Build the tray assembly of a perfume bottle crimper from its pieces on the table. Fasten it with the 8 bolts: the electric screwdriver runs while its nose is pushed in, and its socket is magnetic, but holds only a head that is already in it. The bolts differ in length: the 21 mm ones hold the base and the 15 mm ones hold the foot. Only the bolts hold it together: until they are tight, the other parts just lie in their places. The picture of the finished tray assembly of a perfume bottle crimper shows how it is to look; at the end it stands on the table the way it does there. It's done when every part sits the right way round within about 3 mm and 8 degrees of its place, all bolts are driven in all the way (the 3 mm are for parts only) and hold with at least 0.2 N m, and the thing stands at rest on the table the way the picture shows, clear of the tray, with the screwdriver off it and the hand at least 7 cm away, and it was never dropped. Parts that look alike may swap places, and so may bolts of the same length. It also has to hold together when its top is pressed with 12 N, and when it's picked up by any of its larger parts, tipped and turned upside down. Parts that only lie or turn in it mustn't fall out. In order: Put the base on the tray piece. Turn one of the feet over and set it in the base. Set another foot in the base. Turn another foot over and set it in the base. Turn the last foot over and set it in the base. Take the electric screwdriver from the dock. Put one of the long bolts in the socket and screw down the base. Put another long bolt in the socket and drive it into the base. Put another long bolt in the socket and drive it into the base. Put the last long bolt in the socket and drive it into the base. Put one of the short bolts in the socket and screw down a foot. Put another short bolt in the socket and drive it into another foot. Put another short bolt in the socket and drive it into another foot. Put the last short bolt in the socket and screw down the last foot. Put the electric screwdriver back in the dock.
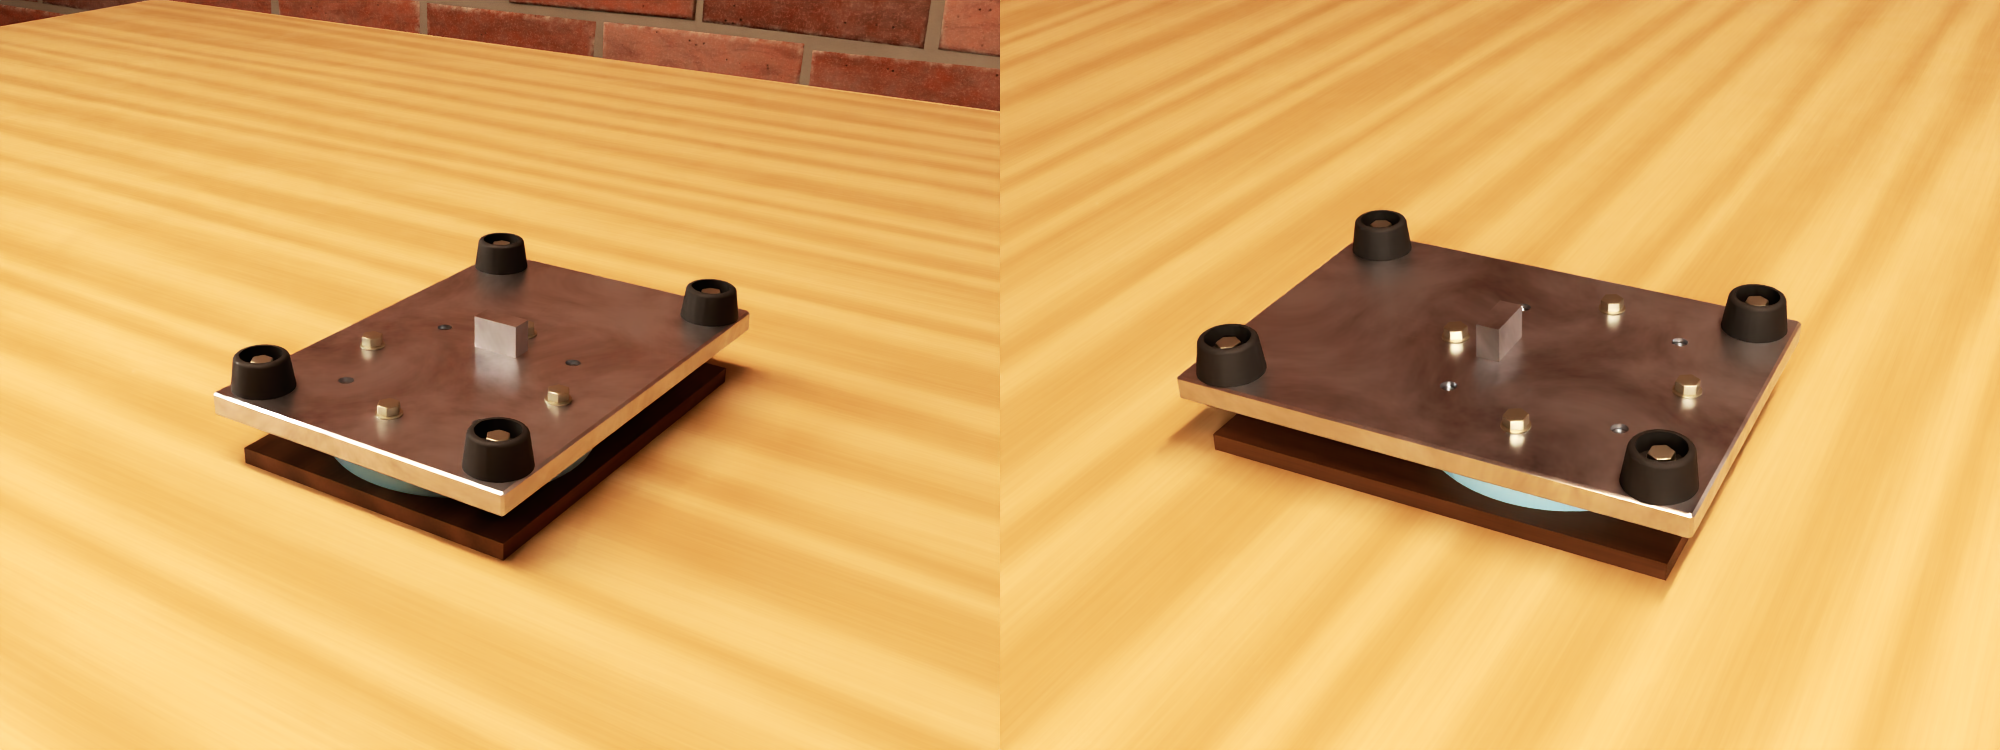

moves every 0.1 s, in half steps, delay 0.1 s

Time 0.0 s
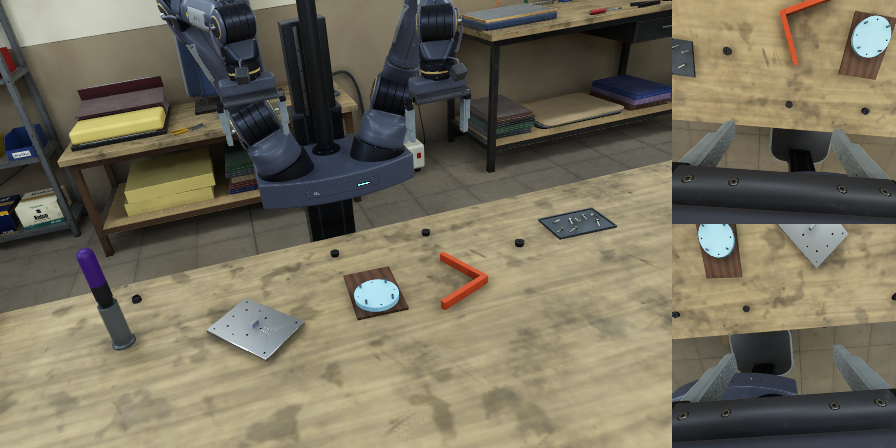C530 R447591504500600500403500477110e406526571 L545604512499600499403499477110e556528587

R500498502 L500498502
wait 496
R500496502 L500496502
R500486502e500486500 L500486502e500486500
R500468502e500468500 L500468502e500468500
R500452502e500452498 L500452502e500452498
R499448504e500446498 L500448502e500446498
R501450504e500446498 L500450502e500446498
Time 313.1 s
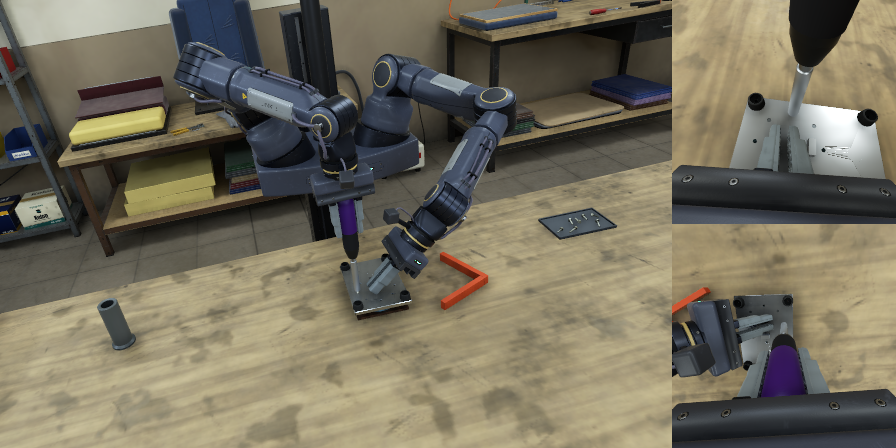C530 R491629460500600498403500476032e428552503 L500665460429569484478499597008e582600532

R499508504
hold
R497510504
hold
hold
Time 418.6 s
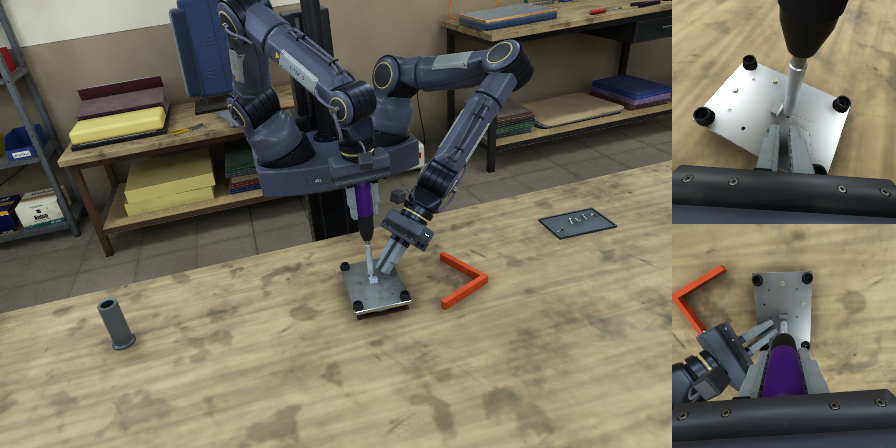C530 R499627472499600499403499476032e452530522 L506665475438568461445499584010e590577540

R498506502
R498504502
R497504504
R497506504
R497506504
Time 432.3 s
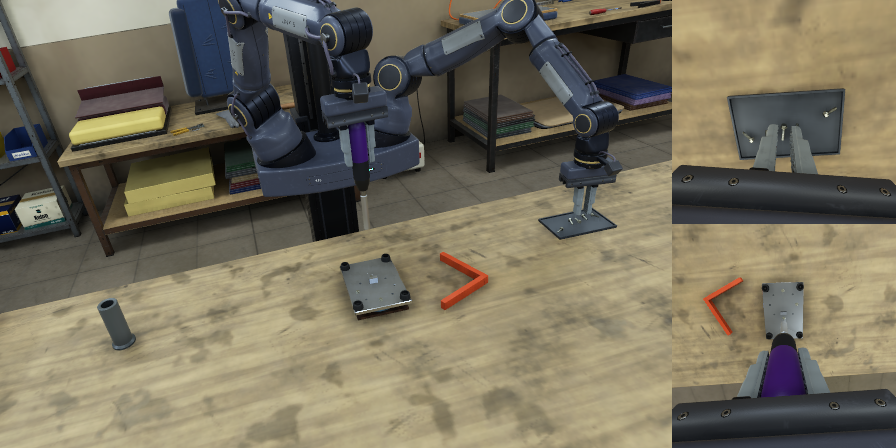C530 R500595468499600499403499476032e451524529 L631665515499600499400499497014e605558571

hold
hold
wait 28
L497502504
L497506504
L499514504
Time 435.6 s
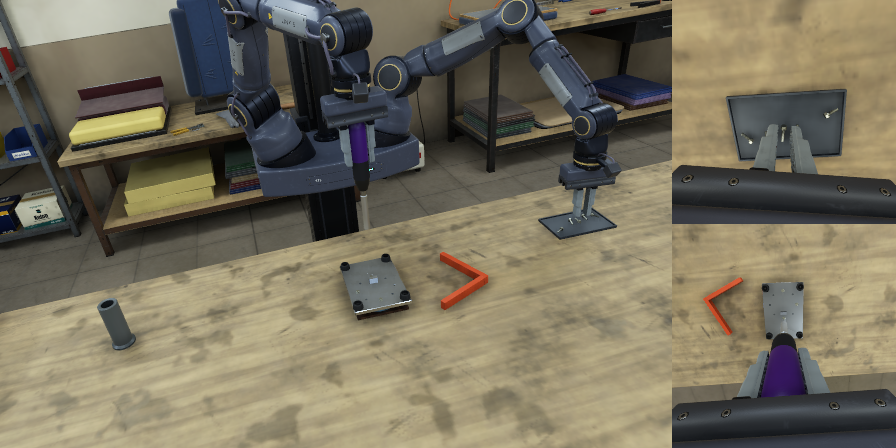C530 R500595468499600499403499476032e451524529 L631666515499600499400499497014e605558571

L501518504
L499520504e508520501
L499516504
L497510504
L498504502
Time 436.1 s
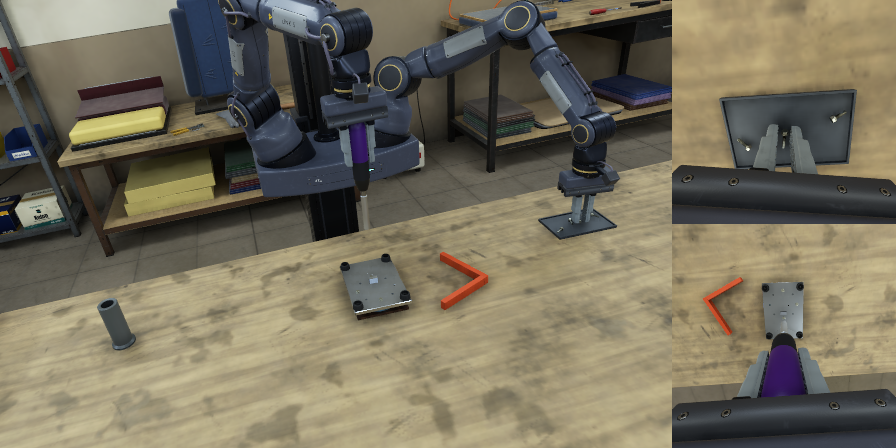C530 R500595468499600499403499476032e451525529 L631671516499600499400499497014e606562571

hold
hold
L500498500500500500494
hold
L498498502
hold
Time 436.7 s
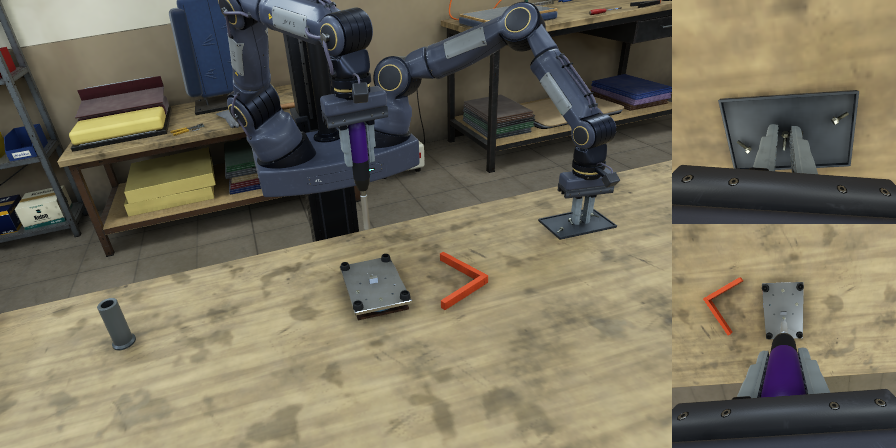C530 R500595468499600499403499476032e451525529 L631672516499600499400499497014e606563571

hold
hold
hold
L500498498500500500497
L501496496
L501496492
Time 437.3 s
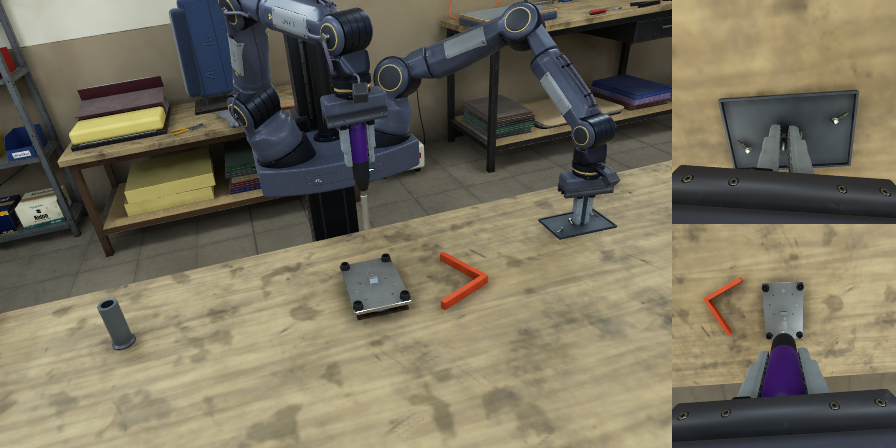C530 R500595468499600499403499476032e451525529 L632672516499600499400499496009e606563571

L502496490
L504498487
L504498487
L504498490
L503496494500500500505
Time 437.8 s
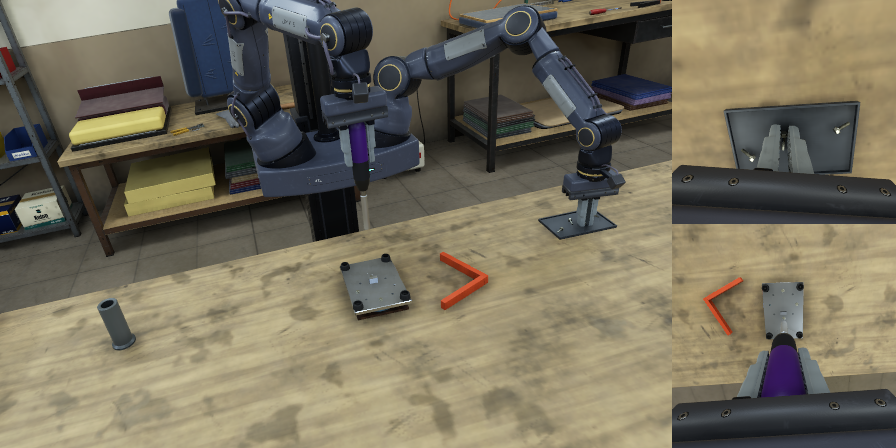C530 R500595468499600499403499476032e451525529 L633672512499600499400499497009e606565569

hold
hold
hold
hold
hold
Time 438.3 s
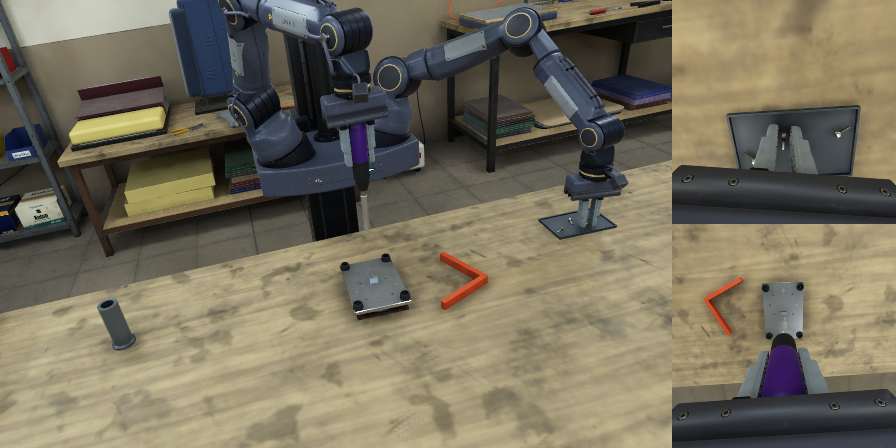C530 R500595468499600499403499476032e451525529 L633672512499600499400499497014e606565568

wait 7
L499498504
L499498506
L498498510
L498498512
L498500514
L498502512
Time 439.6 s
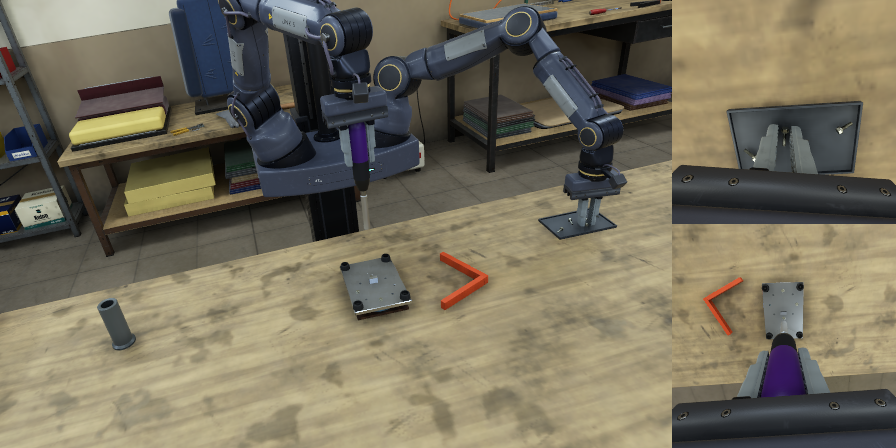C530 R500595468499600499403499476032e451525529 L634672513499600499400499496014e607565569

L498502510
L497502508
L497502506
L497502504
L497502504500500500487
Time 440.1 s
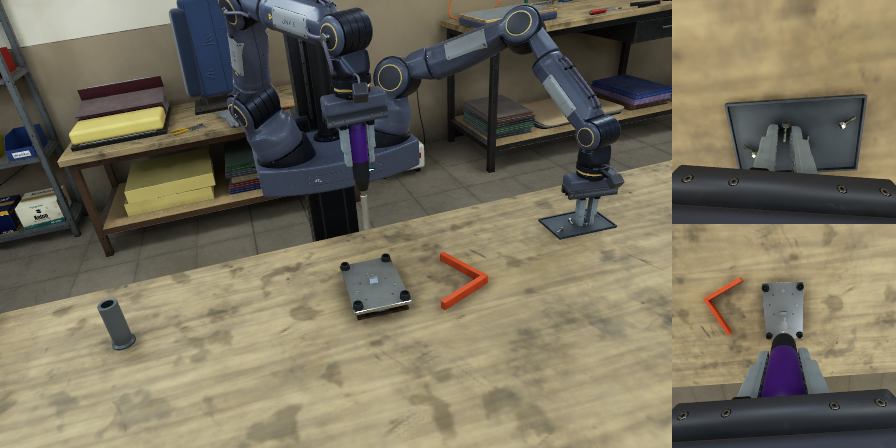C530 R500595468499600499403499476032e451525529 L633673515499600499400499497014e607564570

L498498502
hold
hold
hold
hold
hold
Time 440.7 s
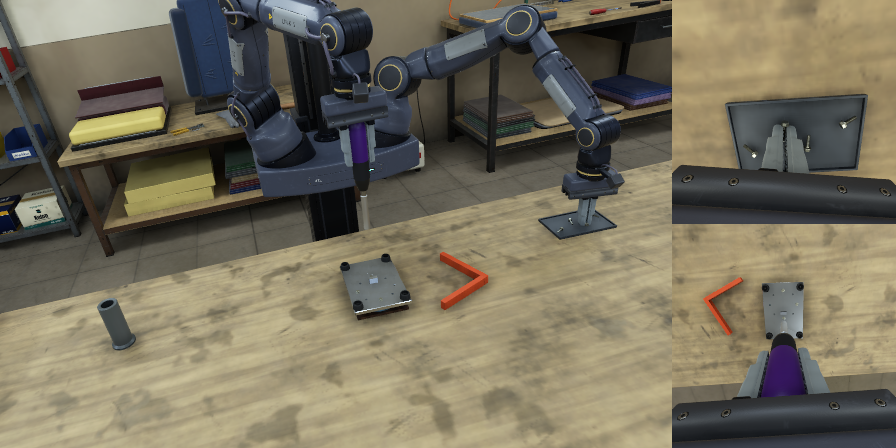C530 R500595468499600499403499476032e451525529 L634673515499600499400499497002e607564570

hold
hold
L498492502
L500484502
L492474501498502502500
